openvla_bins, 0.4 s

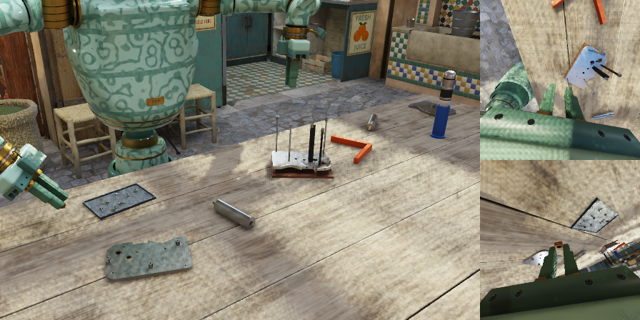R -380 83 943, 65 63 42, 6 -60 80, 14. L 144 -221 1269, -6 92 38, 24 38 -89, 19. Base. Camera 553, 0 -91 -42

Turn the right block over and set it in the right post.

172 97 151 195 202 139 0 128 128 128 128 128 128 45 128 128 128
